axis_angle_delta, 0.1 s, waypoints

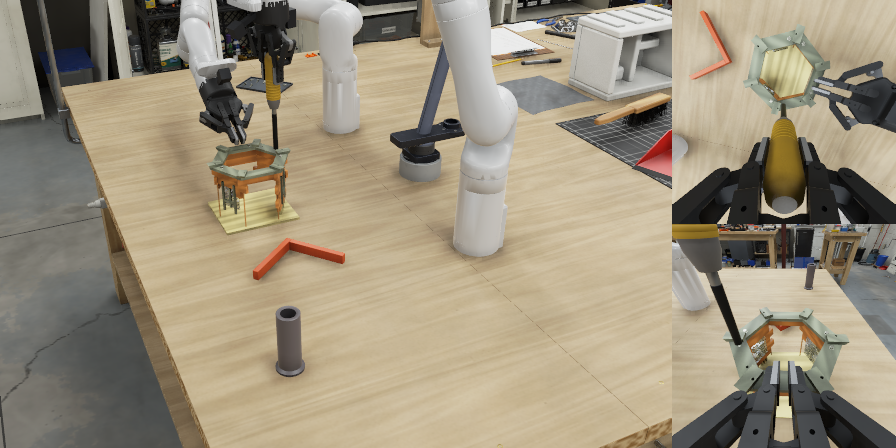R 429 -72 154, -2 91 -42, 100 3 0, 8. L 363 -5 310, 0 0 -100, 29 -96 0, 30. Camera 864 1395 827, -36 -78 -51, -91 42 0

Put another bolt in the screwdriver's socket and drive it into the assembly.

right position: 0.0 -0.1 -0.5; rotation: 0.94 0.10 -0.34 0.1; gripper: 0.9
left position: 0.0 0.0 -0.7; rotation: 0.95 -0.27 0.17 0.1; gripper: 0.0
